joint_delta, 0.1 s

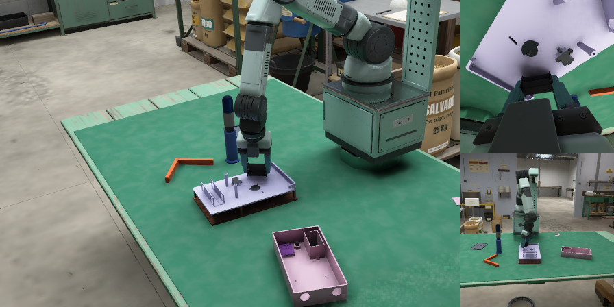R joints 5 50 11 114 -37 30 -15, 404 -37 74, -12 -17 -98, 79 -61 0, 57. Camera 1069 1182 854, -38 -80 -46, -88 46 -8

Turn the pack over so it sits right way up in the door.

R505502498490546509546490
